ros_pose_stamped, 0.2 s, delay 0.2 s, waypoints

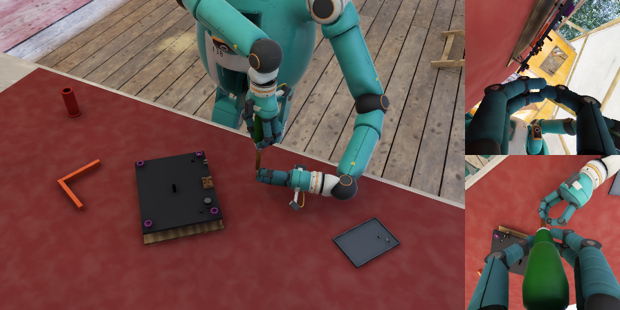R 432 219 221, 0 -1 -100, 43 90 -1, 19, tips 0 -18 145, 12 19 146, -12 16 146. L 434 218 92, 25 -97 0, 57 15 80, 0, tips 0 4 129, 12 -3 129, -12 -3 130. Base. Camera 1147 494 918, -64 -31 -70, -44 90 1
right_pose: {position: {x: 0.4319, y: 0.2189, z: 0.2214}, orientation: {x: -0.222, y: -0.975, z: 0.006, w: 0.000}}
right_gripper: {position: 0.0187}
right_thumb: {thumb_x: 0.0000, thumb_y: -0.0182, thumb_z: 0.1450}
right_index: {index_x: 0.0115, index_y: 0.0192, index_z: 0.1458}
right_middle: {middle_x: -0.0115, middle_y: 0.0160, middle_z: 0.1460}
left_pose: {position: {x: 0.4341, y: 0.2185, z: 0.0921}, orientation: {x: 0.636, y: 0.305, z: -0.134, w: 0.696}}
left_gripper: {position: 0.0000}
left_thumb: {thumb_x: 0.0000, thumb_y: 0.0044, thumb_z: 0.1286}
left_index: {index_x: 0.0115, index_y: -0.0028, index_z: 0.1294}
left_middle: {middle_x: -0.0115, middle_y: -0.0030, middle_z: 0.1301}
base: {forward: 0.0000, left: 0.0000, turn_left: 0.000}

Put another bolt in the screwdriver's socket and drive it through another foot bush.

right_pose: {position: {x: 0.4301, y: 0.2181, z: 0.2212}, orientation: {x: -0.592, y: -0.806, z: 0.013, w: 0.000}}
right_gripper: {position: 0.0043}
right_thumb: {thumb_x: 0.0000, thumb_y: 0.0040, thumb_z: 0.1348}
right_index: {index_x: 0.0115, index_y: -0.0019, index_z: 0.1369}
right_middle: {middle_x: -0.0115, middle_y: 0.0005, middle_z: 0.1400}
left_pose: {position: {x: 0.4343, y: 0.2183, z: 0.0921}, orientation: {x: 0.636, y: 0.305, z: -0.133, w: 0.696}}
left_thumb: {thumb_x: 0.0000, thumb_y: 0.0004, thumb_z: 0.1266}
left_index: {index_x: 0.0115, index_y: 0.0002, index_z: 0.1284}
left_middle: {middle_x: -0.0115, middle_y: 0.0000, middle_z: 0.1281}
base: {forward: 0.0000, left: 0.0001, turn_left: 0.000}
